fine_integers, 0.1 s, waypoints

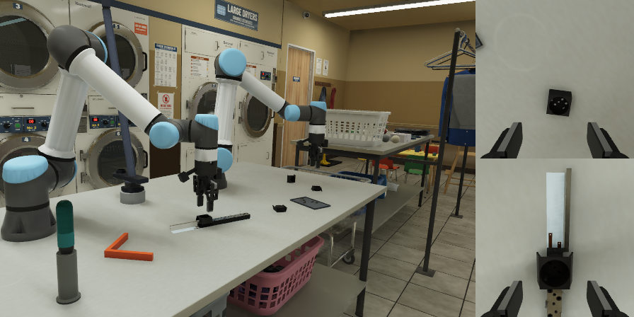R 412 -7 842, 0 0 -100, -95 31 0, 62. L 463 713 896, 1 1 -100, -73 68 0, 62. Camera 1199 -854 1196, -60 78 -17, 79 62 4
41231,-748,84182,18482,-25367,0,6175,46262,71275,89577,-12487,28694,9,6229

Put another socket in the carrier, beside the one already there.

41212,-787,84723,18506,-25339,-22,6177,46229,71209,89578,-12485,28694,14,6278
